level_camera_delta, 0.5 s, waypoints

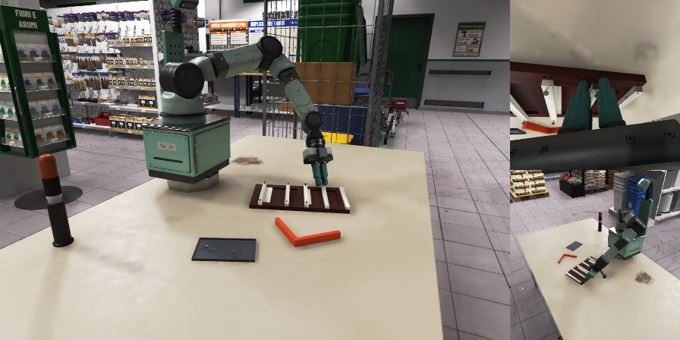R 238 417 1109, 11 85 -52, 96 4 27, 14. Camera 450, 0 32 95, 100 0 0

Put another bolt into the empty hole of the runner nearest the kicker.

R486463483499500500500
